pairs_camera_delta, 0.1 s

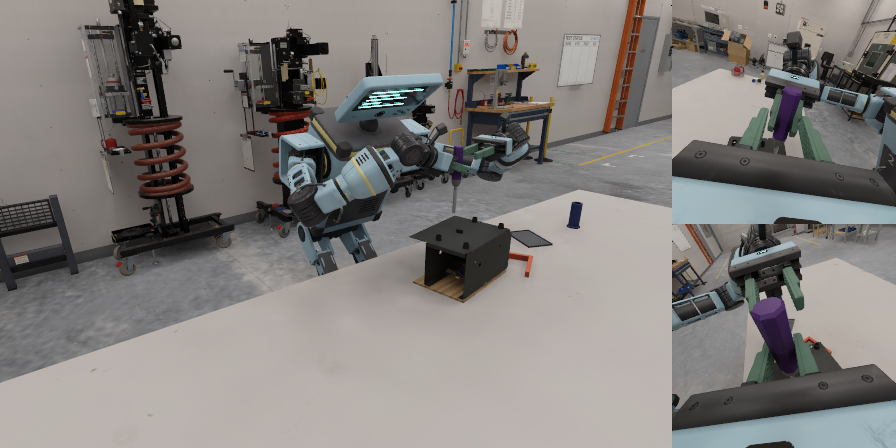R 363 -164 1216, 83 17 53, 47 30 -83, 27. L 396 -207 1218, -82 34 -46, -55 -28 78, 43. Base. Camera 624, -4 -94 -35

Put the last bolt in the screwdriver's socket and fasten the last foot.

R: position x=+0 y=-1 z=+0 rotation rx=-0.1 ry=+0.1 rz=-0.1 grip=-27 | L: position x=+26 y=+16 z=+17 rotation rx=+3.4 ry=-10.1 rz=-8.3 grip=-5 | base forward=+0 left=+0 turn_left=+0.0
